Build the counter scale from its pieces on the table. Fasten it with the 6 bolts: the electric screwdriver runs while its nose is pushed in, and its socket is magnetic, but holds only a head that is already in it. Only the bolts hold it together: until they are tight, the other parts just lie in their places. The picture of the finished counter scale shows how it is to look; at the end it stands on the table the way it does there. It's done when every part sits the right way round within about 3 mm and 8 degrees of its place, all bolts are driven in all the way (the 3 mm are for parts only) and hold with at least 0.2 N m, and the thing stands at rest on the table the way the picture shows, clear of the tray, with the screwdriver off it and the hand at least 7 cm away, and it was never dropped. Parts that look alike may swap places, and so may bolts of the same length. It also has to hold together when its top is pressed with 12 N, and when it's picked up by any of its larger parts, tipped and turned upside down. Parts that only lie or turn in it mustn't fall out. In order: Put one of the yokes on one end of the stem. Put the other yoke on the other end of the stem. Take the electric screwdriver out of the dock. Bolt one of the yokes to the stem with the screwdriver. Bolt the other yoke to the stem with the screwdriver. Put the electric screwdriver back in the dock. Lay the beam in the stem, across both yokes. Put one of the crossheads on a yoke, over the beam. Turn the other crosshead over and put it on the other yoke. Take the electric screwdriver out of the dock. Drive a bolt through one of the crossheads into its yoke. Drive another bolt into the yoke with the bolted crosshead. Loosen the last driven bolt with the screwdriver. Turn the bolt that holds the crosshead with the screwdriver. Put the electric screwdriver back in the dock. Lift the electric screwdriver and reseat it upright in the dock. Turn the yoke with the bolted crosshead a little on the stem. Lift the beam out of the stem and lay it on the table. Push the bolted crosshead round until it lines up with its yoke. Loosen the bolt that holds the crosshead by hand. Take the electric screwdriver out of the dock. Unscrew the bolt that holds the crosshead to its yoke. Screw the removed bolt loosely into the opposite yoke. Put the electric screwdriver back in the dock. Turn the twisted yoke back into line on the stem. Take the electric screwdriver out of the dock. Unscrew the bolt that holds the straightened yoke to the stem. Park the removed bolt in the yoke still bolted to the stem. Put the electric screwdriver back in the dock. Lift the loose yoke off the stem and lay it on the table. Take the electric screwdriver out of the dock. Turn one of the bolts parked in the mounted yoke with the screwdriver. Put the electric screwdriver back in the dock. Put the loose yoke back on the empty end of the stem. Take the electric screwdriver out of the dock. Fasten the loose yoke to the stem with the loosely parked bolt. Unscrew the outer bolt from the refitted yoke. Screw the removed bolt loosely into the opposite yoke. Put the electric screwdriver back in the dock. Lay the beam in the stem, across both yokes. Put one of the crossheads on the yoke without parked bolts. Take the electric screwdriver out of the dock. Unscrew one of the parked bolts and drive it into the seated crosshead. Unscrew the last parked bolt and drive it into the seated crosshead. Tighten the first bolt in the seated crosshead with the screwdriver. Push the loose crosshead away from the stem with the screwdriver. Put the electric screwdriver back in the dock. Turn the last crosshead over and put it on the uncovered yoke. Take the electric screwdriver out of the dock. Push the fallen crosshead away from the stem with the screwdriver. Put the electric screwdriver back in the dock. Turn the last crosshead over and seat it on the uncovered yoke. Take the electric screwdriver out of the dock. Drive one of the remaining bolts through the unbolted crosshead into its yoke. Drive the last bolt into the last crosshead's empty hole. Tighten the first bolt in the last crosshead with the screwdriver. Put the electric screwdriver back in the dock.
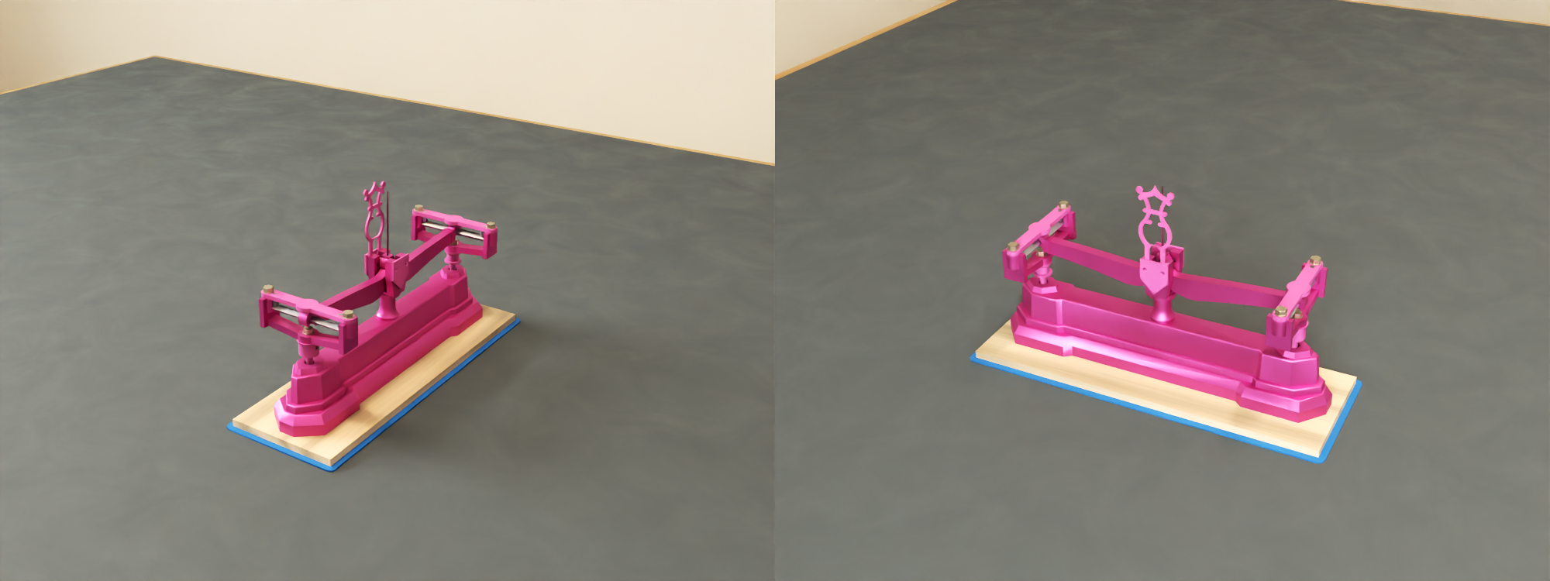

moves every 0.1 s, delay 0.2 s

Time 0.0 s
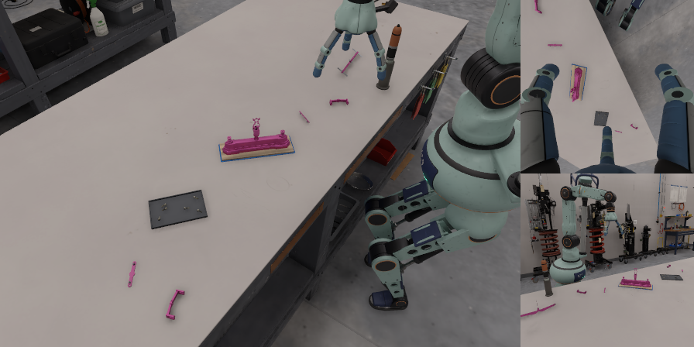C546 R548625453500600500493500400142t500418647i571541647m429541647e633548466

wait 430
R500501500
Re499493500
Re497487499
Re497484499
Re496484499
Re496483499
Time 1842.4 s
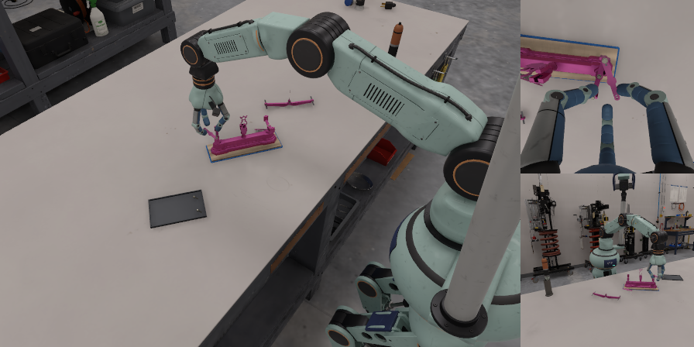C546 R459692476500600499400500509032t500476646i521512647m480512646e527602429

hold
hold
hold
hold
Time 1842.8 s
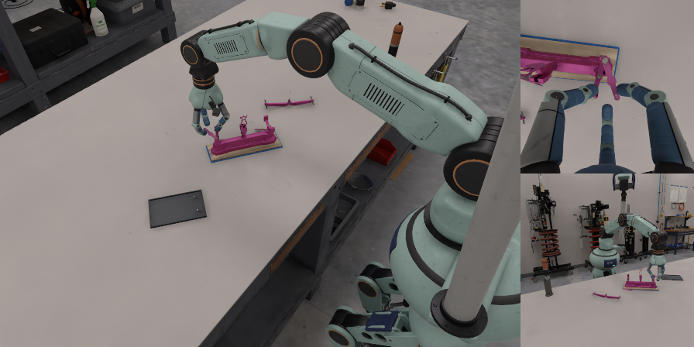C546 R459692476500600499400500509032t500476646i521512647m480512646e527602429

hold
hold
Ri493492497
hold
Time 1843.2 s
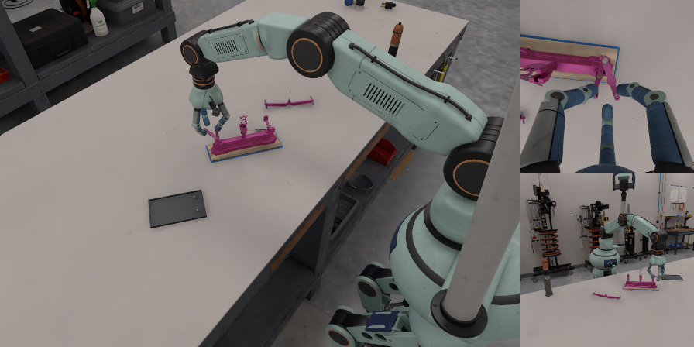C546 R459692476500600499400500509032t500476646i521512647m480512646e527602429

hold
R501500501
hold
Ri493493497
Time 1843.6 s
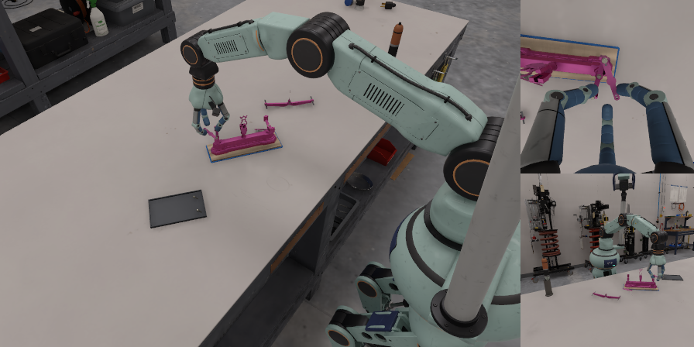C546 R459692476499600499400500509031t500476646i521512647m480512646e527602429

hold
hold
Ri494494497
hold
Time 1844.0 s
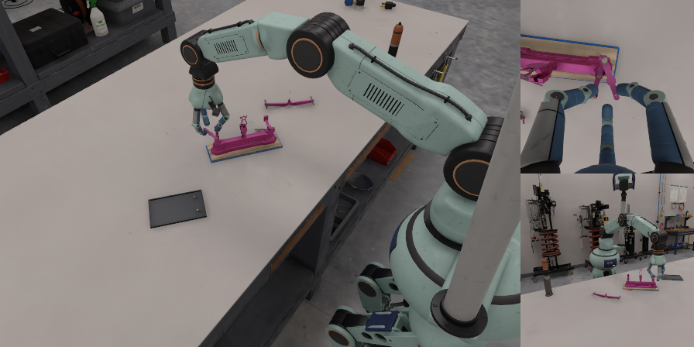C546 R459692476500600499400500509031t500476646i521511647m480512646e527602429

hold
hold
hold
hold
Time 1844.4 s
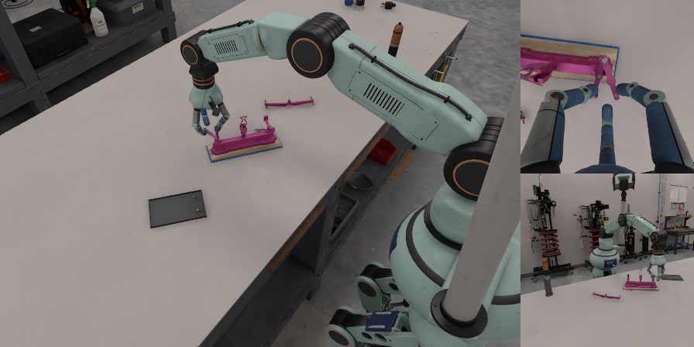C546 R459692476500600499400500509031t500476646i521511647m480512646e527602429

hold
hold
hold
Ri494495496
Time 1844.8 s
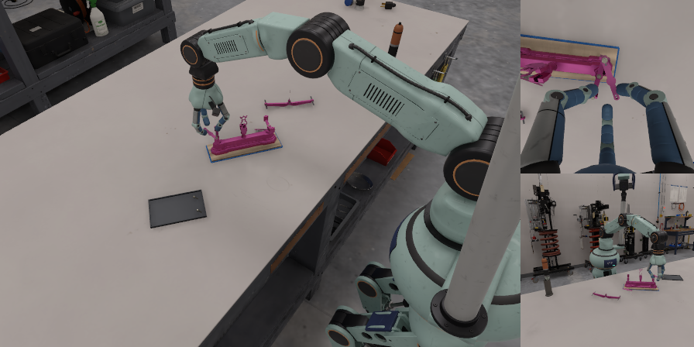C546 R459692476500600499400500509031t500476646i521511647m480512646e527602429

hold
Ri494495497
hold
hold
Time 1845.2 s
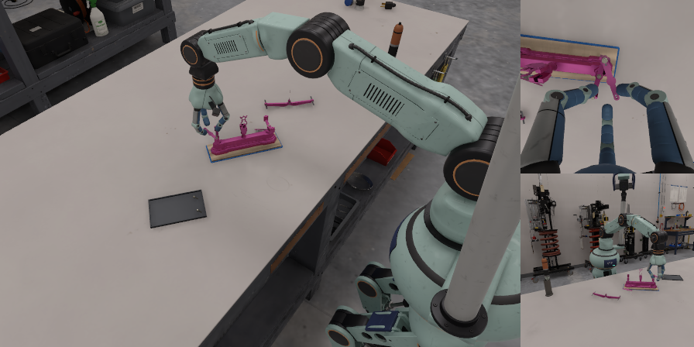C546 R459692476500600499400500509031t500476646i521512646m480512646e527602429

hold
hold
hold
hold
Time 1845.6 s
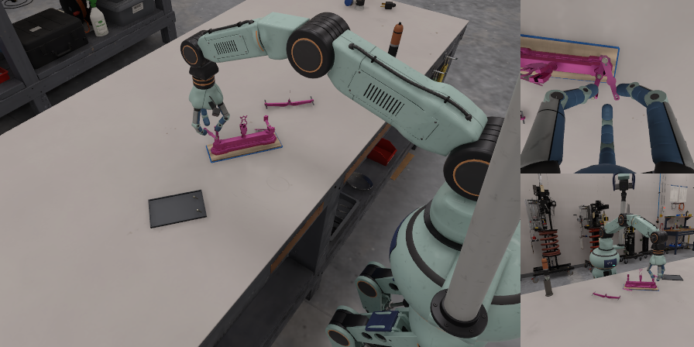C546 R459692476500600499400500509031t500476646i521512646m480512646e527602429

Ri494495498
hold
hold
hold
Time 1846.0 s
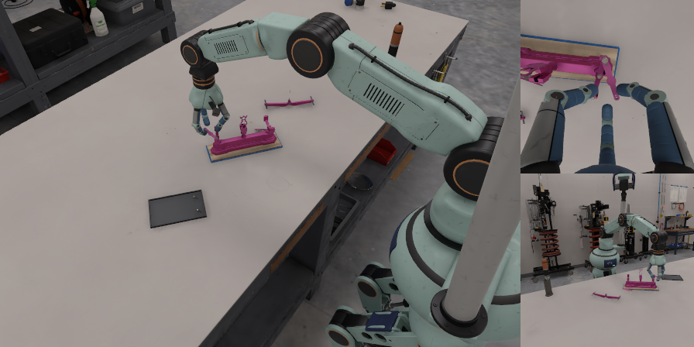C546 R459692476500600499400500509032t500476646i521512646m480512646e527602429

hold
hold
hold
hold
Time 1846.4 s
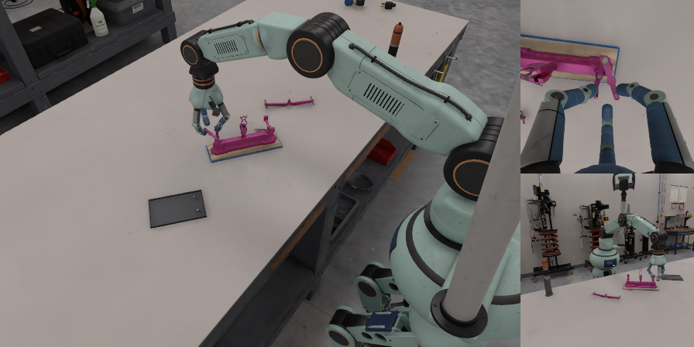C546 R459692476500600499400500509031t500476646i521512647m480512646e527602429

hold
hold
hold
hold
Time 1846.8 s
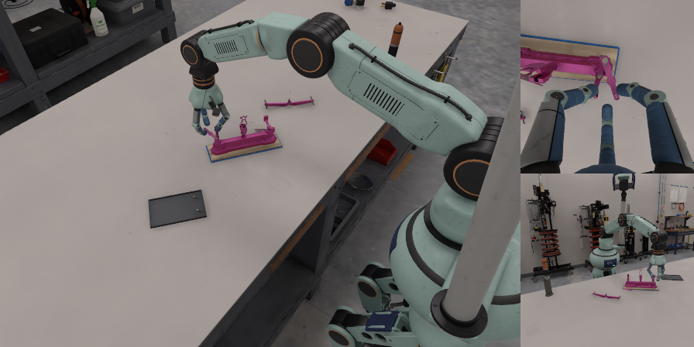C546 R459692476500600499400500509031t500476646i521512647m480512646e527602429

hold
hold
hold
hold
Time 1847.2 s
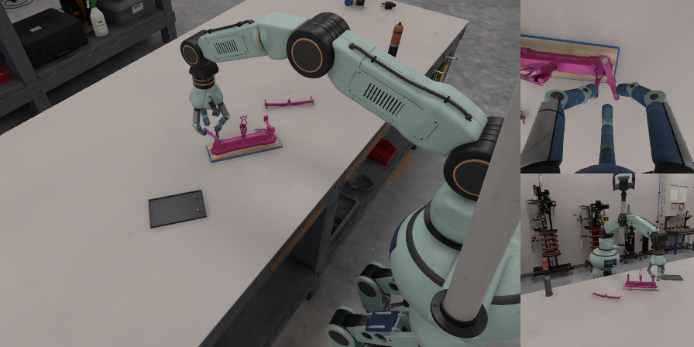C546 R459692476500600499400500509031t500476646i521512647m480512646e527602429

hold
Ri495496497
hold
Ri495496498
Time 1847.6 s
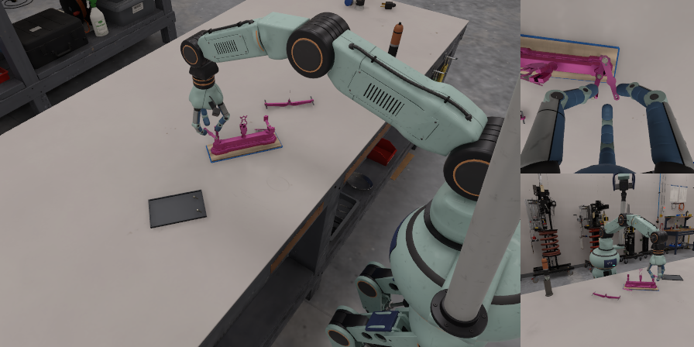C546 R459692476500600499400500509031t500476646i521512646m480512646e527602429

hold
hold
hold
Ri495495498
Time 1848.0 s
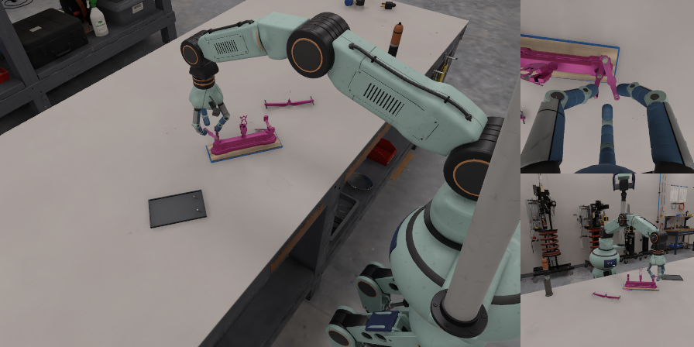C546 R459692476500600499400500509032t500476646i521512646m480512646e527602429

hold
hold
hold
hold
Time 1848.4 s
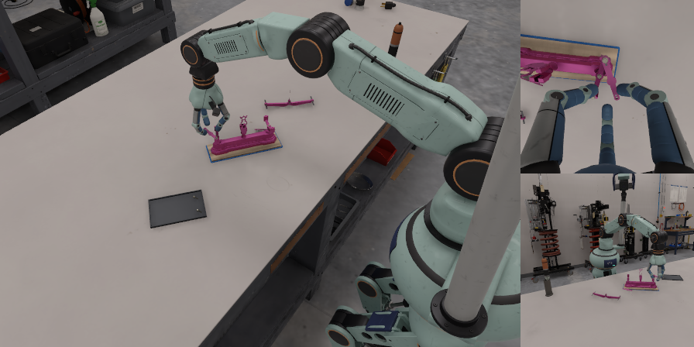C546 R459692476500600499400500509032t500476646i521512647m480512646e527602429

R501500501
R501500501500501500500
R501500501500502500500
hold
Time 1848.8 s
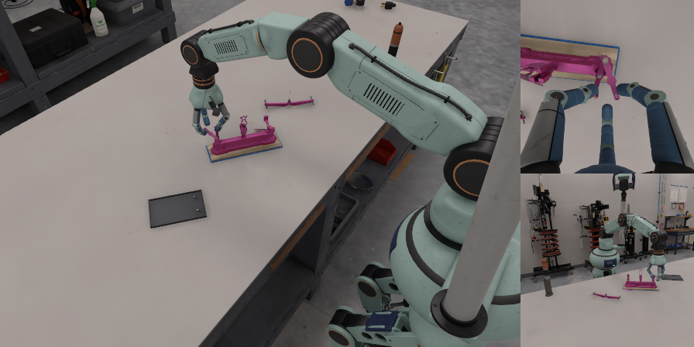C546 R459692476500600499400500509032t500476646i521512647m480512646e527602430

R502500501500501500500
hold
Ri494495498
R501500501
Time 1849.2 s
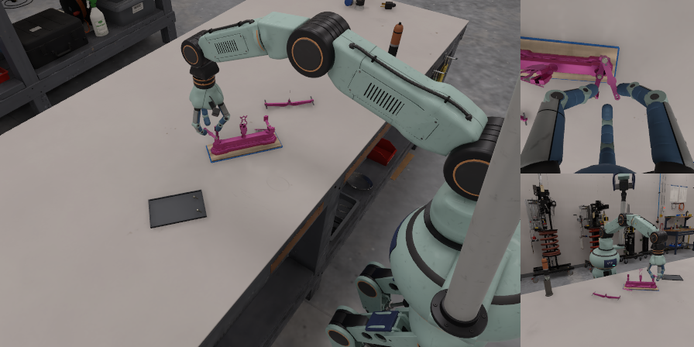C546 R459692476499600499401499512032t500476646i521512647m480512646e528601430

hold
hold
Ri493495497
hold
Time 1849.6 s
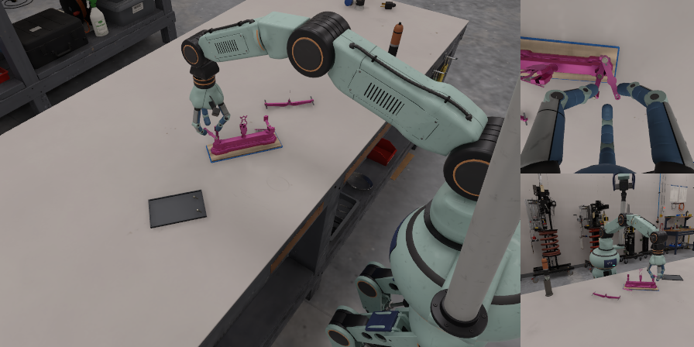C546 R459692476499600499401499512032t500476646i522512647m480512646e528602430

hold
hold
Ri493494497
hold
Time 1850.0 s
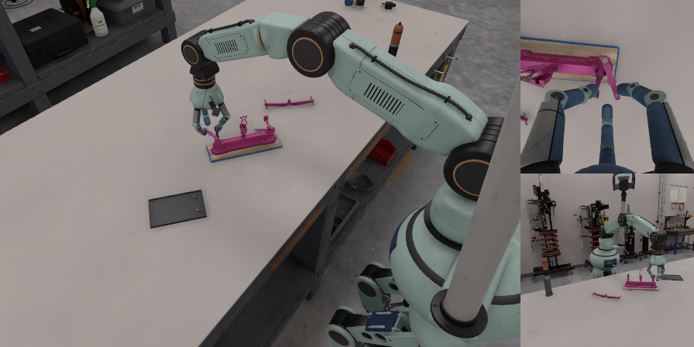C546 R459692476499600499401499512032t500476646i521513647m480512646e528602430

hold
hold
hold
hold
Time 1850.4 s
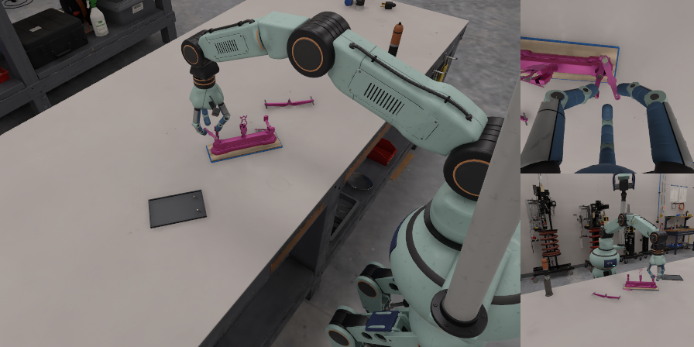C546 R459692476499600499401499512032t500476646i521512647m480512646e528602430

hold
Ri492494496
hold
hold
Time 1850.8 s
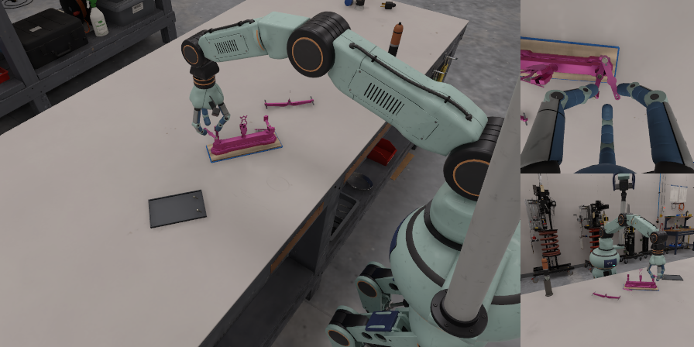C546 R459692476499600499401499512032t500476646i521512647m480512646e528602430

hold
hold
hold
hold
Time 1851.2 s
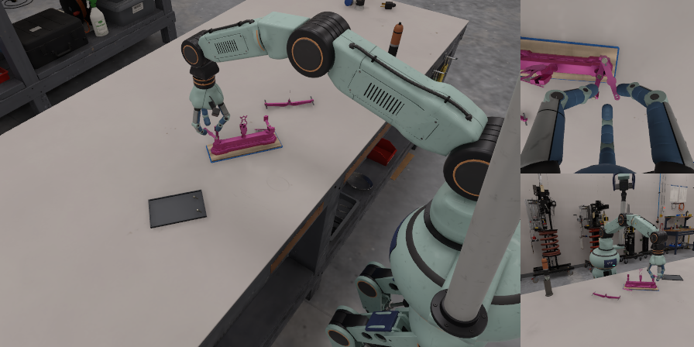C546 R459692476499600499401500512032t500476646i521512646m480512646e528602430

hold
hold
hold
hold
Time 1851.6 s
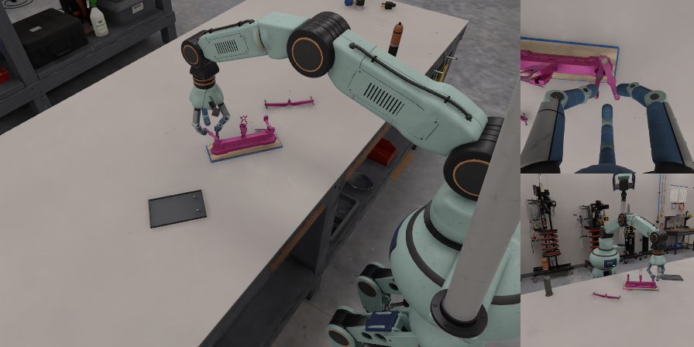C546 R459692476499600499401500512032t500476646i521512646m480512646e528602430

hold
Ri493494497
hold
hold
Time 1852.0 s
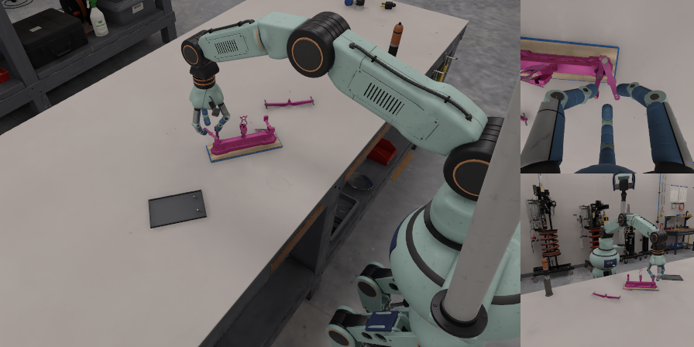C546 R459692476499600499401500512032t500476646i521512646m480512646e528602430

hold
hold
hold
hold
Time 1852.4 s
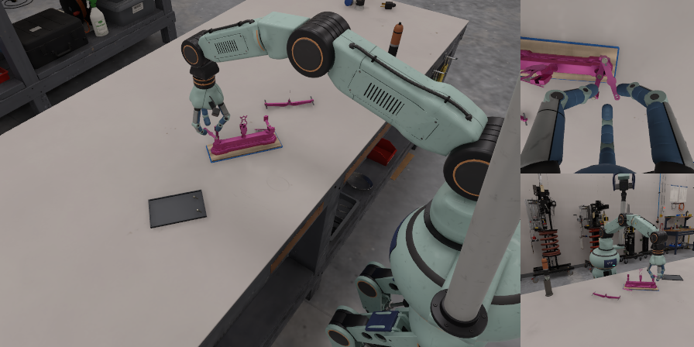C546 R459692476499600499401500512032t500476646i521512646m480512646e528602430

hold
Ri493493497
hold
hold
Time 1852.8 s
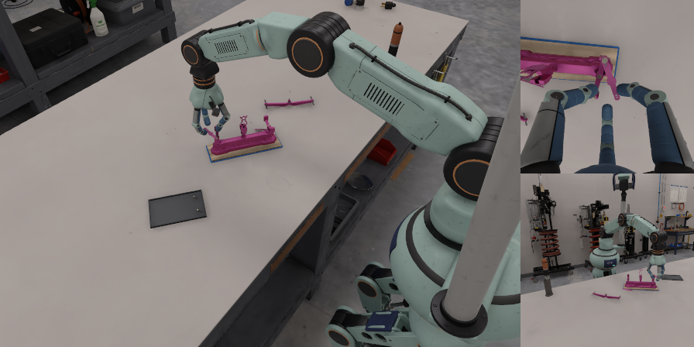C546 R459692476499600499401500512032t500476646i521512646m480512646e528602430

hold
hold
hold
Ri492494497
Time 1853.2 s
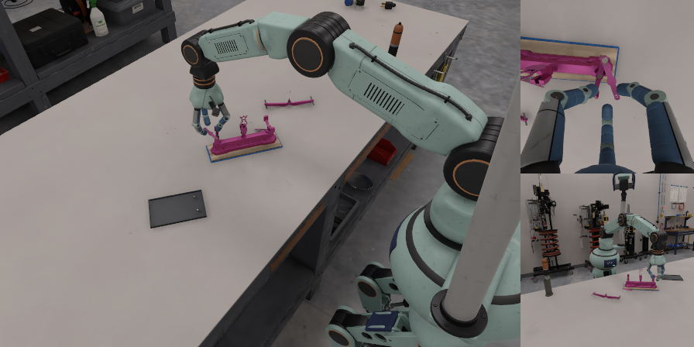C546 R459692476499600499401499512032t500476646i521512647m480512646e528602430

hold
hold
hold
hold
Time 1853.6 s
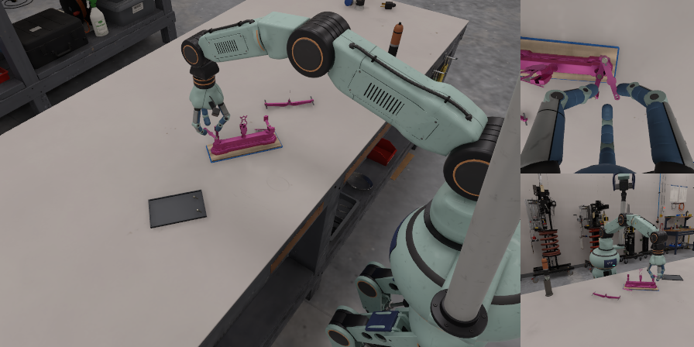C546 R459692476499600499401499512032t500476646i521512647m480512646e528602430

hold
hold
hold
hold
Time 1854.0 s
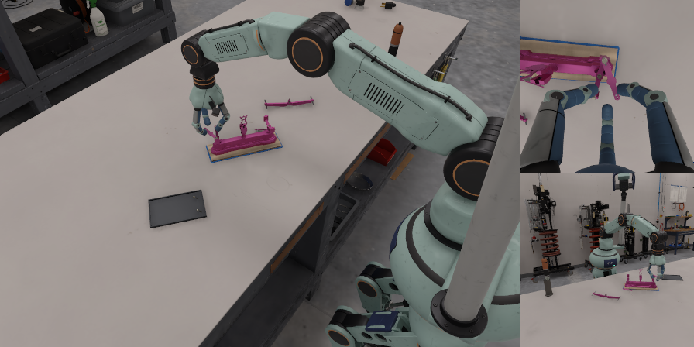C546 R459692476499600499401499512032t500476646i521512647m480512646e528602430

hold
hold
Ri492494496
hold
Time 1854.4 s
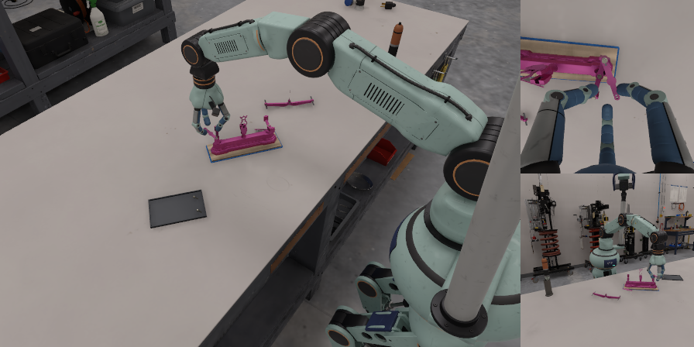C546 R459692476499600499401499512032t500476646i521512647m480512646e528602430

hold
hold
hold
hold
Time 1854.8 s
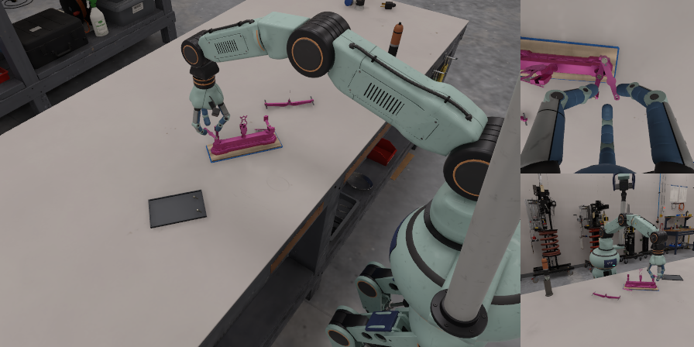C546 R459692476499600499401499512031t500476646i520512646m480512646e528602430

hold
hold
hold
Ri493494497
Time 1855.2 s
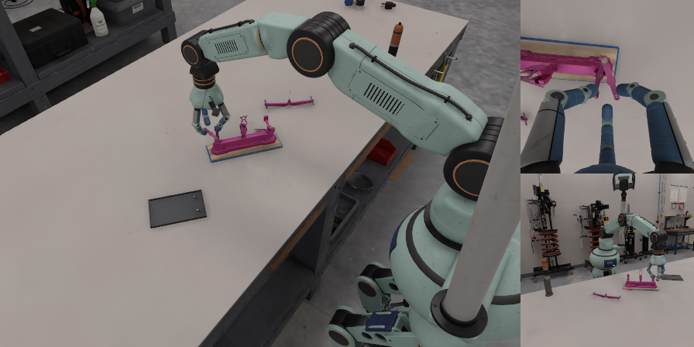C546 R459692476499600499401500512031t500476646i520512646m480512646e528602430

hold
hold
hold
hold
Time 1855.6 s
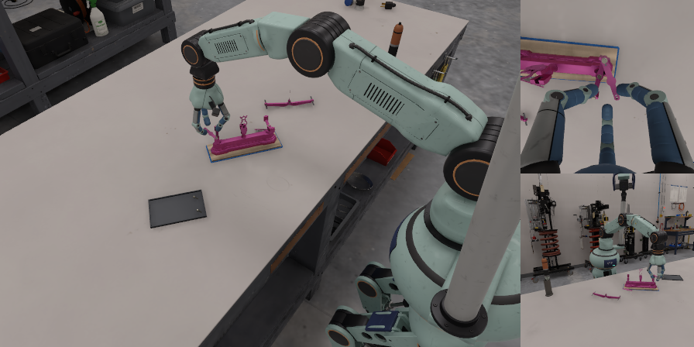C546 R459692476499600499401500512031t500476646i521512646m480512646e528602430

hold
hold
hold
hold
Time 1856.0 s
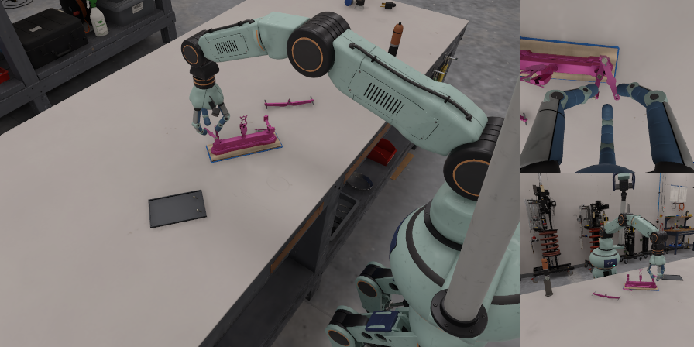C546 R459692476499600499401500512031t500476646i521512647m480512646e528602430

hold
Ri494494497
hold
hold
